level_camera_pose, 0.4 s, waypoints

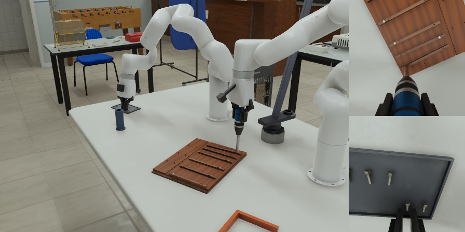R -291 652 1726, -15 97 -20, 80 0 -60, 10. L 239 498 1194, -3 100 -1, -48 -1 88, 37. Camera 688, -1 39 92, 100 3 0
R427663681485597480580500440010 L560625549497600499452499588037

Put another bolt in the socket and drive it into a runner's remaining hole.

R428664681485597480580500439010 L560626548499600499452500588027
